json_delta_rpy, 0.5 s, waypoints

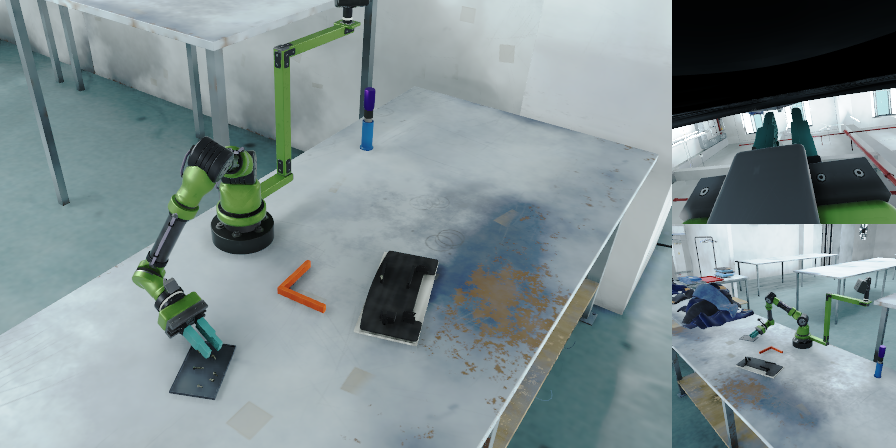R 252 -374 33, 92 -9 -37, 10 99 1, 20. Camera 996 -1009 1005, -47 68 -56, 81 58 3

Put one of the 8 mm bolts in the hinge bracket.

{"arm": {"position": {"x": -0.8, "y": 0.5, "z": -2.0}, "rotation": {"roll": -0.1, "pitch": 0.1, "yaw": 0.0}, "grip": 0.13}}
